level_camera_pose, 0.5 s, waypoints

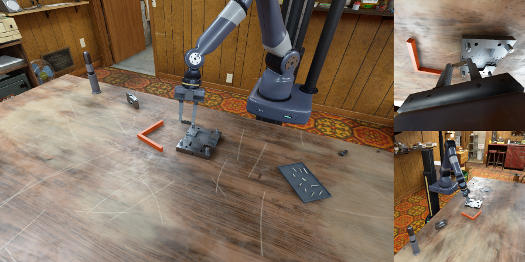R -31 484 725, -11 94 -33, 99 10 -6, 38. Base. Camera 1318, 1 60 80, 100 -2 0
R492621431489594467599510494038 B500500500

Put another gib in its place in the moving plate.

R494623425477582448597512477000
